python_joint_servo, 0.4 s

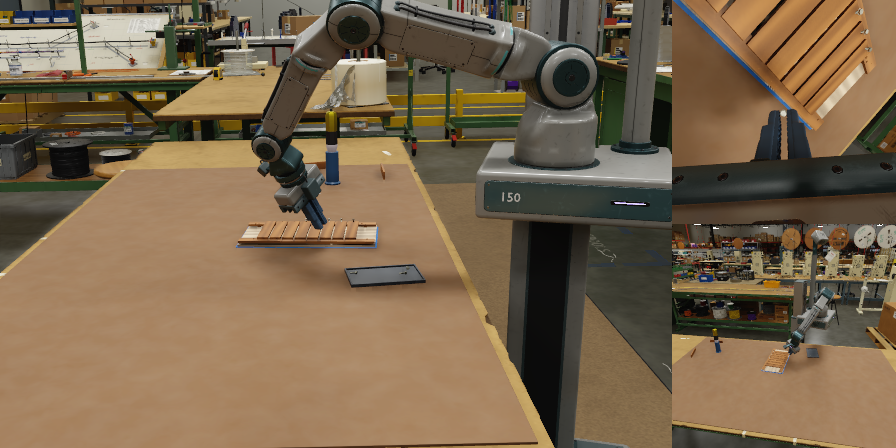R joints 68 68 -33 88 12 50 17, -25 -491 66, -39 31 -87, -82 32 48, 6. Torso joints 611. Base. Camera 1535 27 547, -92 -28 -28, -29 96 -2
arm.servo_j([1.179, 1.192, -0.583, 1.538, 0.203, 0.868, 0.293])
arm.gripper.move(0.006)
torso.move(0.611)
base.move(0.000, 0.000, 0.000)

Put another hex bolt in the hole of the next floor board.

arm.servo_j([1.287, 1.191, -0.642, 1.524, 0.372, 0.582, 0.480])
arm.gripper.move(0.000)
